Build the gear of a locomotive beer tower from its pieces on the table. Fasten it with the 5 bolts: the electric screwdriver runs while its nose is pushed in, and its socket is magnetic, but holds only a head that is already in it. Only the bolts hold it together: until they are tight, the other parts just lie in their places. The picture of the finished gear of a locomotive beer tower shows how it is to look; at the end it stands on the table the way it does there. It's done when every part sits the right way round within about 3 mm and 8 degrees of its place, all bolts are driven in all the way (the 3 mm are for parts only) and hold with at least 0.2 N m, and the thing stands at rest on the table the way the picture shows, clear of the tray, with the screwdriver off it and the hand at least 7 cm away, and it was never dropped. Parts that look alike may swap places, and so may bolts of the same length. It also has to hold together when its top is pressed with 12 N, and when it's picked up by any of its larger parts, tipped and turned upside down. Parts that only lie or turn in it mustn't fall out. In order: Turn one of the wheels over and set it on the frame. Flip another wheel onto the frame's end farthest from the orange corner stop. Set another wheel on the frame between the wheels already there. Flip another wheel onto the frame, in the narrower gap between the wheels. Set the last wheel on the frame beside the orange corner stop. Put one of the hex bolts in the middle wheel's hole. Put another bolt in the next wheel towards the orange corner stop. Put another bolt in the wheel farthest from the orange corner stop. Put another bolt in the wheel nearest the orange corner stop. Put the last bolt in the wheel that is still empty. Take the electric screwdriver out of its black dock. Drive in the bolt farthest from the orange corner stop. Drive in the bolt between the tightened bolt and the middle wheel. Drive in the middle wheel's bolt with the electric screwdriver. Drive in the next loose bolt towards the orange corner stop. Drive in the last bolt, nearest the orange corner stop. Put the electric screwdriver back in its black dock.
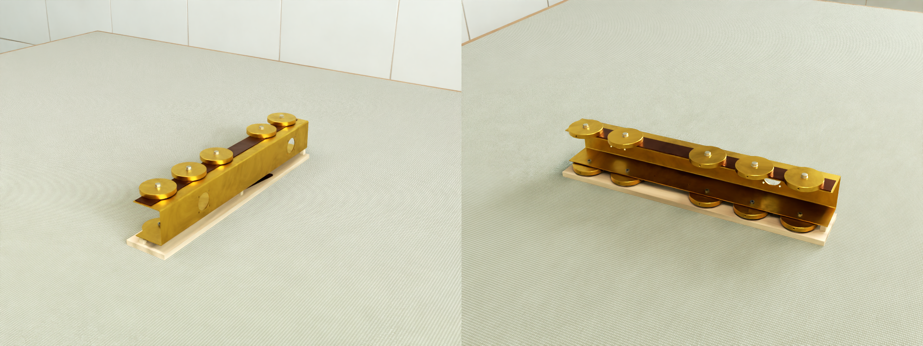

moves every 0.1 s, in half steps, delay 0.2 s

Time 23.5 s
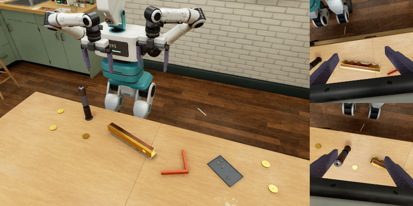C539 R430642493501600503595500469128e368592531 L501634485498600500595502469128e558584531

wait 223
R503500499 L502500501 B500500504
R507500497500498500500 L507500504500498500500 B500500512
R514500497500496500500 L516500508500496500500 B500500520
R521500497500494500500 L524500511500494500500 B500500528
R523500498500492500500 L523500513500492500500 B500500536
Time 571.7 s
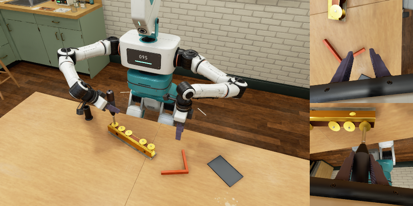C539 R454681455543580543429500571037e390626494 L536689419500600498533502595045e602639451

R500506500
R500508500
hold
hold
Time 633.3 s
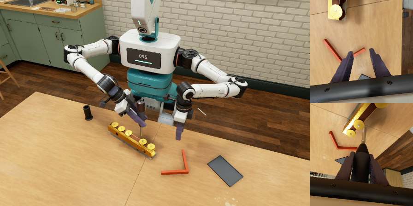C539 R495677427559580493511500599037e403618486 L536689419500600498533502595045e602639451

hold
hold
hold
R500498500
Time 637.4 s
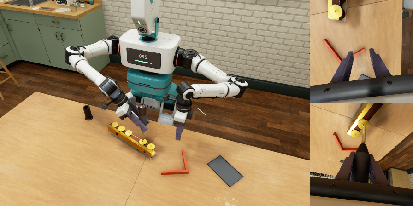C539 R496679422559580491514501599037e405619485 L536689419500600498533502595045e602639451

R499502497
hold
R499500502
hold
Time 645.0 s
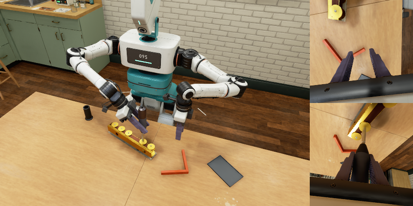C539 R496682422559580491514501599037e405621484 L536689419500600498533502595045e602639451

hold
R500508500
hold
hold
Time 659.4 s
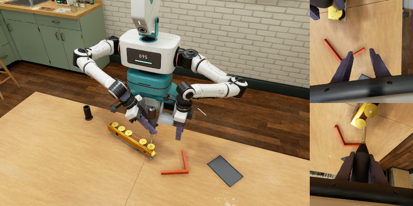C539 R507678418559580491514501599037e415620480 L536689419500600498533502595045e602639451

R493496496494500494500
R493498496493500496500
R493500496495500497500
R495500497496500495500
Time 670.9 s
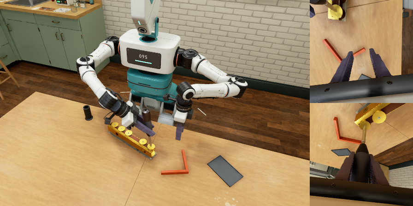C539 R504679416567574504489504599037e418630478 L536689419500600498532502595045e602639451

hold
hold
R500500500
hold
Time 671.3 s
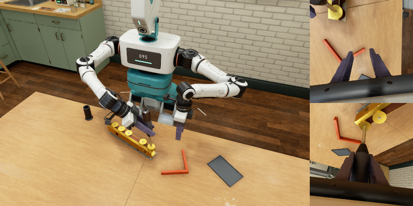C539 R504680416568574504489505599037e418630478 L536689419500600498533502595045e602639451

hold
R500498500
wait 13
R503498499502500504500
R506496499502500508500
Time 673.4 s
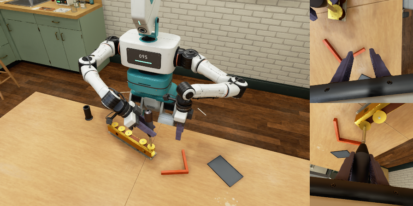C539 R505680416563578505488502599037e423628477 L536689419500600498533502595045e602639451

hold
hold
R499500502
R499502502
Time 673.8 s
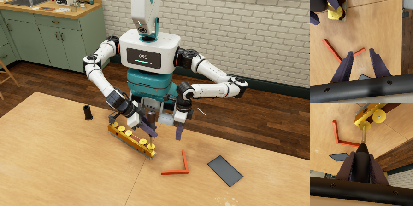C539 R506680415559580506488501599037e427627476 L536689419500600498533502595045e602639451

hold
R500500500
hold
hold
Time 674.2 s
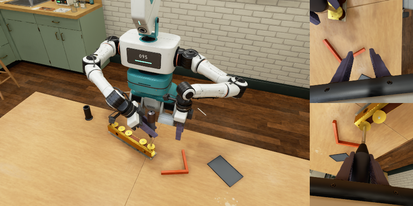C539 R506681415560580506488501599037e426627476 L536689419500600498533502595045e602639451

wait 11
R500502500
R500506500
R502508501
R502510501
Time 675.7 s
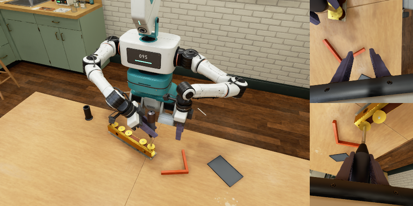C539 R506681415560580506488501599037e427627476 L536689419500600498533502595045e602639451

hold
hold
hold
hold
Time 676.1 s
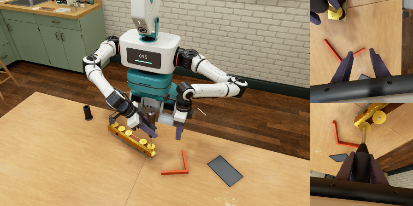C539 R506681415559580506488501599037e426627476 L536689419500600498533502595045e602639451

hold
hold
R502508501
hold
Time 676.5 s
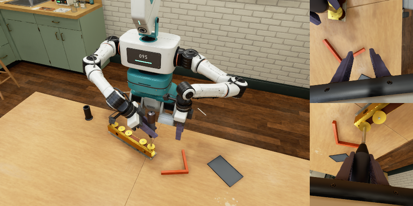C539 R506681415559580506488501599037e426627476 L536689419500600498533502595045e602639451

hold
hold
hold
hold
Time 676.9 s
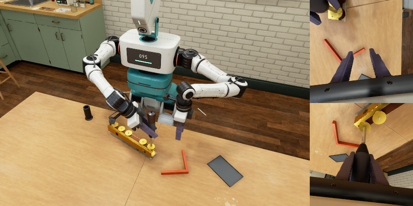C539 R506682415559580506488501599037e426627476 L536689419500600498533502595045e602639451

hold
R502508501
hold
R500508500
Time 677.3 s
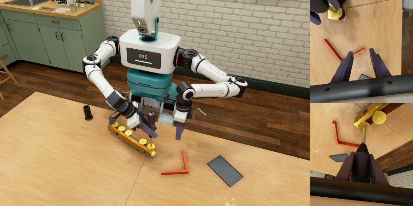C539 R506682415559580506488501599037e426628476 L536689419500600498533502595045e602639451

hold
hold
hold
hold
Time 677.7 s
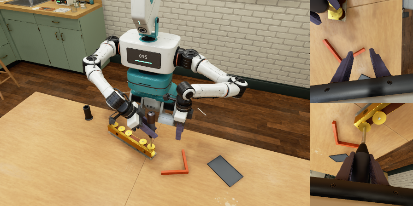C539 R506682415560580506488501599037e426628476 L536689419500600498533502595045e602639451

R502508501
hold
hold
R500508500
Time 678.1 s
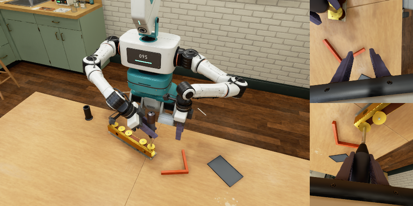C539 R506682415559580506488501599037e426628476 L536689419500600498533502595045e602639451

hold
hold
R502508501
hold
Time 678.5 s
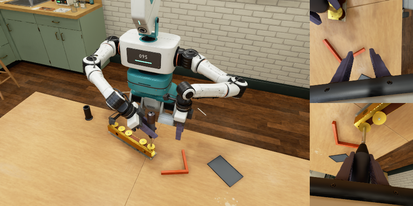C539 R506682415560580506488501599037e426628476 L536689419500600498533502595045e602639451

hold
hold
R502508501
hold
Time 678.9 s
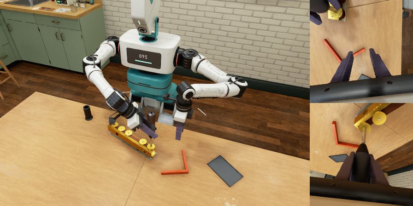C539 R506682415559580506488501599037e426628476 L536689419500600498533502595045e602639451

hold
R502508501
hold
hold
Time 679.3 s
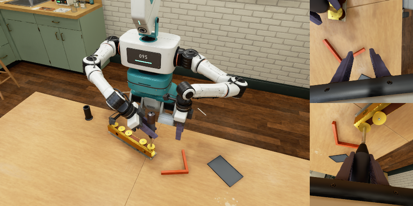C539 R506683415559580506488501599037e426628476 L536689419500600498533502595045e602639451

R502508501
hold
hold
R502508501
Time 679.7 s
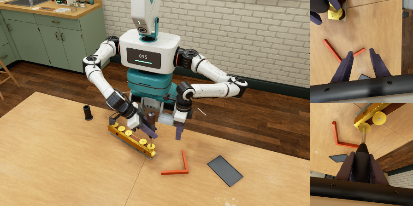C539 R506683415559580506488501599037e426628476 L536689419500600498533502595045e602639451

hold
R502508501
R502510501
hold
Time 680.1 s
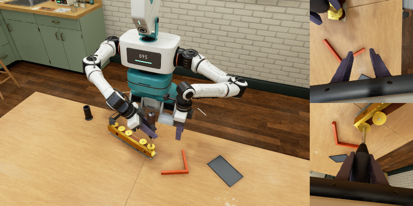C539 R506683415559580506488501599037e426628476 L536689419500600498533502595045e602639451

hold
hold
hold
hold
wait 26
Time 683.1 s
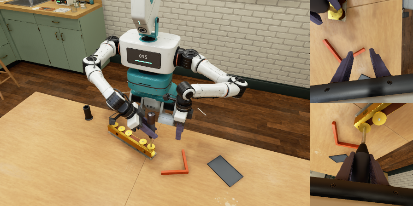C539 R506683415559580506489501599037e426628476 L536689419500600498533502595045e602639451

hold
hold
hold
hold
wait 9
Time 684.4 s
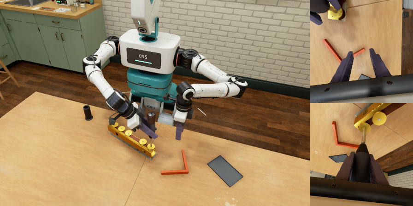C539 R506683415559580506489501599037e426628476 L536689419500600498533502595045e602639451

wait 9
R502504501
R502498501
R502492501
R502488501
R502484501
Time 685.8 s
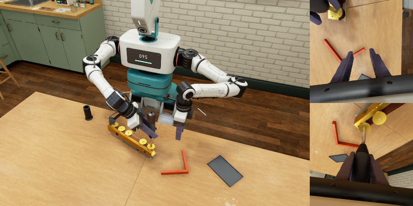C539 R506682415559580506488501599037e426628476 L536689419500600498533502595045e602639451

R502476501
R495468504
R487464508
R467458521500498500500
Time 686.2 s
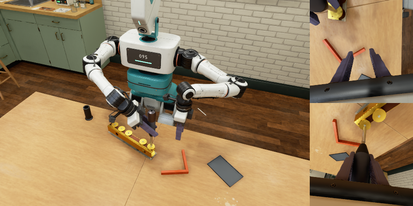C539 R506678416559580506488501599037e426626476 L536689419500600498533502595045e602639451

R442456536500496500500
R425460548500496500500
R416464555501496498500
R414472558501494498500
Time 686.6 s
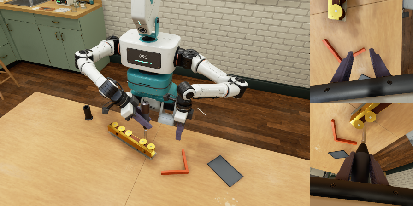C539 R495669423559580507487501599037e412620481 L536689419500600498533502595045e602639451

R416480557502494501500
R416486557502494501500
R415486556e432492556
R413490555502496501500
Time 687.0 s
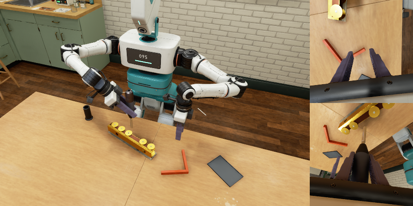C539 R477665436559580509483501599037e394618492 L536689419500600498533502595045e602639451

R412494557502494501500
R412494557502494501500
R409494557502494501500
R409498557502494501500
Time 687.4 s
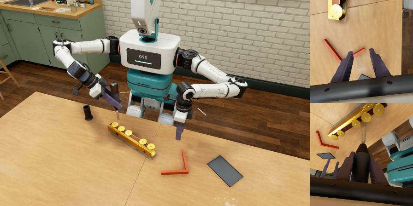C539 R458663448559580511480501598037e380618506 L536689419500600498533502595045e602639451

R413502555503494499500
R414502558503494499500
R411502561500494500500
R410506563e469508576
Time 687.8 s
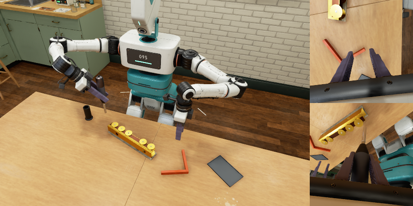C539 R439664461558580514477501597037e370621521 L536689419500600498533502595045e602639451

R409512562502496501500
R412516557502494501500
R417522556502494501500
R431532546502496501500
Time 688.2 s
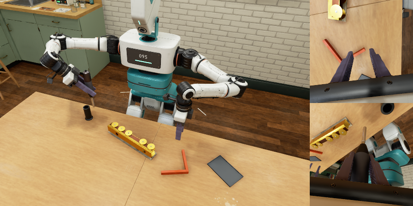C539 R419666474558580515474501596037e365624537 L536689419500600498533502595045e602639451

R452544533502496501500
R472552517
R489554505
R498554499
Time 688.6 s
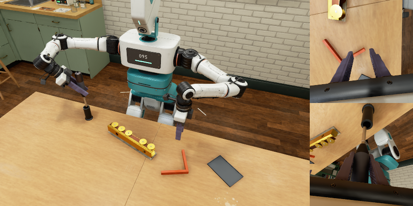C539 R409675482558580517471501596037e363628545 L536689419500600498533502595045e602639451

R501554498
R500554500
R500550500
R499542502
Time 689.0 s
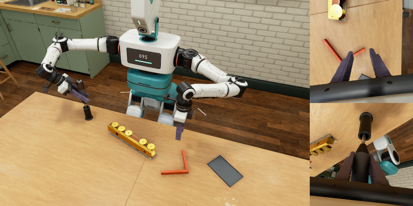C539 R409688481558580517471500596037e363632545 L536689419500600498533502595045e602639451

R497532501
R497518501
hold
hold
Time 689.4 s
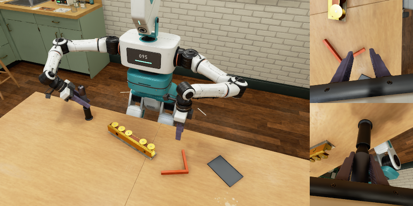C539 R408695482558580517471500596037e363634545 L536689419500600498533502595045e602639451

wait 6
R498500499500500500535
hold
hold
R498500499
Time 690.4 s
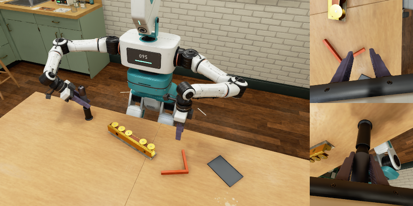C539 R408696482558580517471500596037e363634545 L536689419500600498533502595045e602639451

hold
hold
hold
R494490498
R483474496
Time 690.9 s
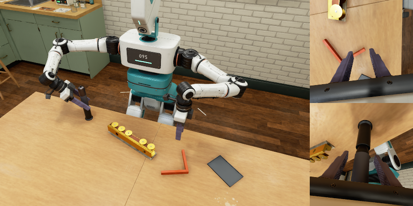C539 R408695482558580517471501596072e363634545 L536689419500600498533502595045e602639451

R469458492
R460446488e501480491
R458444487 Le500504500
R460448488e503482485
